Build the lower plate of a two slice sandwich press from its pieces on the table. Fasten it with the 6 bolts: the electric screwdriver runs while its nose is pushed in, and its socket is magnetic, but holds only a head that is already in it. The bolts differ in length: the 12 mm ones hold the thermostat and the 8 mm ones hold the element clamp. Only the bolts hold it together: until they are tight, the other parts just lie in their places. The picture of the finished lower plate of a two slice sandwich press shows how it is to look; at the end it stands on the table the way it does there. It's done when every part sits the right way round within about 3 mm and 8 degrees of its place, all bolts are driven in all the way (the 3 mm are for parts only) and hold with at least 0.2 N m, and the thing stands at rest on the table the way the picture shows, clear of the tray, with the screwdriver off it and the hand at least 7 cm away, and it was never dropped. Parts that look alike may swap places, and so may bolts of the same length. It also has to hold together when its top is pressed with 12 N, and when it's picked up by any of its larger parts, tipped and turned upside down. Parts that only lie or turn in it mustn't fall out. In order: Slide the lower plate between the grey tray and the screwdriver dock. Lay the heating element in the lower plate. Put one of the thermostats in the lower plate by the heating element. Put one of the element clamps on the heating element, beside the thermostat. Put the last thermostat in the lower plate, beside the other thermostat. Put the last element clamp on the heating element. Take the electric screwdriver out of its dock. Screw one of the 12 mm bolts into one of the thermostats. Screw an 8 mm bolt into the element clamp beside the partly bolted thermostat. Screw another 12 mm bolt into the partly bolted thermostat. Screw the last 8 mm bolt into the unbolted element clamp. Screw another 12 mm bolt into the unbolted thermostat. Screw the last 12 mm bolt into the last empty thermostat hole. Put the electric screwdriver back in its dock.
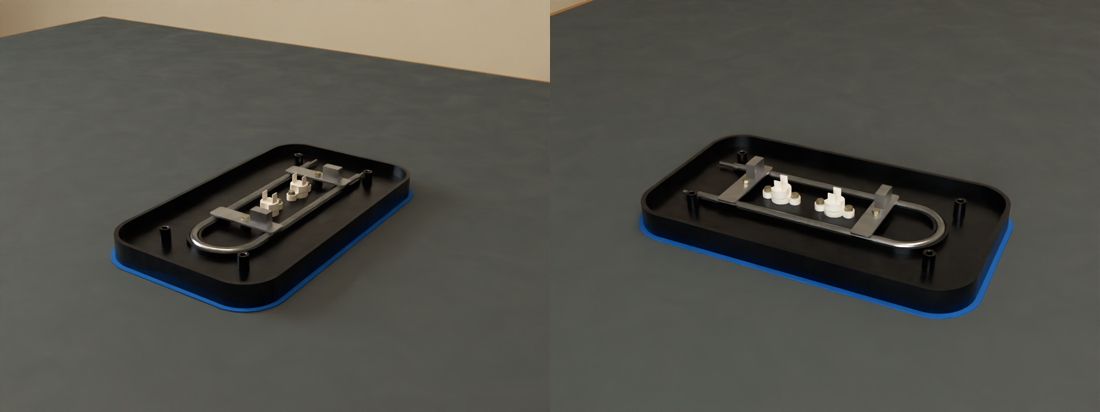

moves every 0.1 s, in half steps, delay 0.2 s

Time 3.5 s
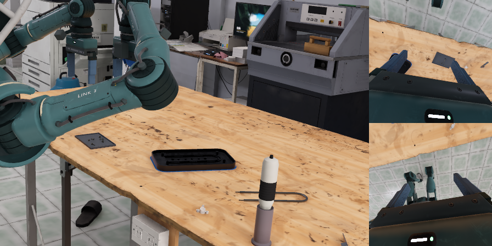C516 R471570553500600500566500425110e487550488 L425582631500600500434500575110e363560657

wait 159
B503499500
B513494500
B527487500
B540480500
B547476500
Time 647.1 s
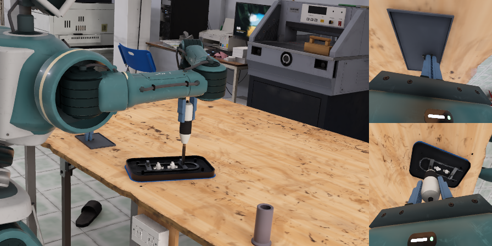C516 R508606619499600501433500426037e518559545 L422647678489596525409500459002e353595661

R500510500
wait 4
Re500518500
Le500500500
hold
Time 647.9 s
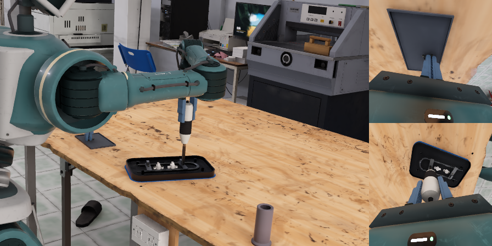C516 R508606619499600501432500426037e518559545 L422647678489596525409500459002e354595661

hold
hold
hold
hold
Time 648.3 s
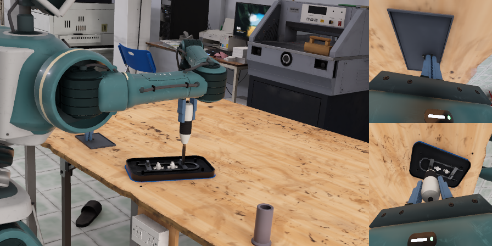C516 R508606619499600501432500426037e518560545 L422647678489596525409500459002e354595661

hold
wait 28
R500504500 L500486500
R500496500 L501464498
R500484500 L506444494500510500500
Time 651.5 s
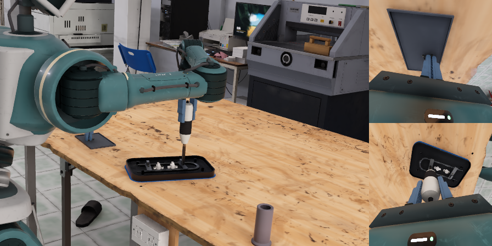C516 R508606619499600501432500426037e518560545 L422646678489596525409500459002e354595661

R500476500 L513436487497524501500
R499456494 L524446475496544499500
R498440489 L534470460496566499500
R496440466 L541492453496580499500
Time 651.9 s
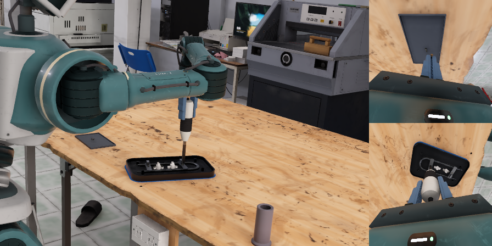C516 R509603619499600500432499426037e518559545 L424635676492597525405500470002e354593662

R490452438 L542502451496586499500
R486464416e529476426 L542502451498586499500
R481472406 L544500452501586498500
R482480414 L542500454505584496500
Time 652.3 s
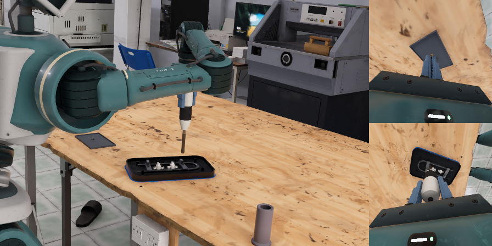C516 R507592610499600501432500426037e520554539 L432633666506597522404500527002e356592663

R486486431 L540502454508584496500
R490488453 L540502454511584495500
R492490468 L541502453513584494500
R495494478 L541502453516584494500
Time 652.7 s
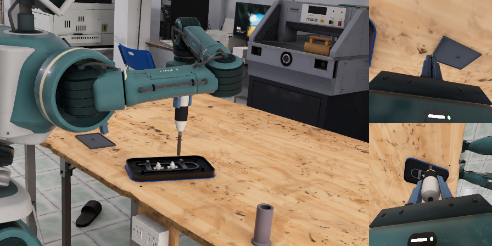C516 R504588594499600501432500426037e525551525 L441633656521596518437499577002e357592663

R498496484 L541500453520582492500
R498496492 L544498452523582491500
L544498452525580490500
L541500453528580490500
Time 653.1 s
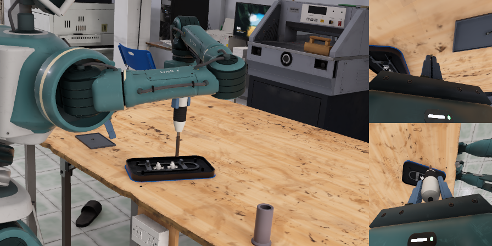C516 R503587589499600501432500426037e526551520 L450633646535593513492489599002e360593663

L540500450531578489500e523500505
Re499494497 L540498450534578489500
L539496451535576487500
L541496453539574485500
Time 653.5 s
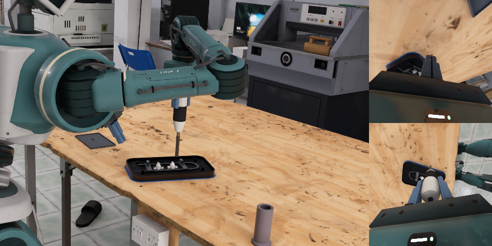C516 R503587589499600501432500426037e526551520 L459633636548587508545468583002e365594664

L542500454542572484500
L542500451544572484500
L540500450547570483500
L540498447548568481500
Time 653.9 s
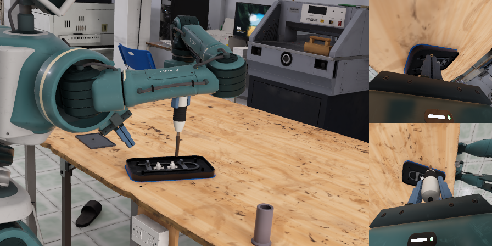C516 R503587589499600501432500426037e525550520 L468633626560580503574444537002e370594664

L540498450551564481500
L541496453552562479500
L539496451555562479500
L539496451558560478500
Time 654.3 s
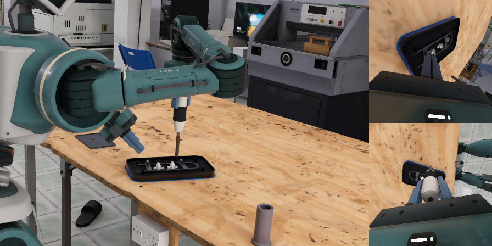C516 R503587589499600501432500426037e525550520 L476633616570571499569431478002e378595664

L541496453558556478500
L541496453559554476500
L542498451563552474500
L539498449564550472500
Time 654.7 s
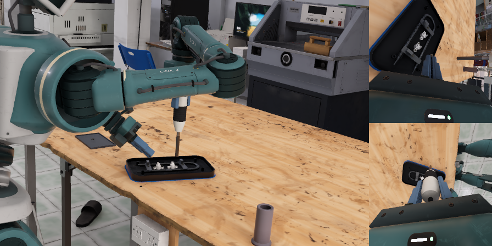C516 R503587589499600501432500426037e525550520 L485632606579560494538443427002e387594663

L537496448565548474500
L537498455559542476500
L540502461546532480500
L536506474530520486500
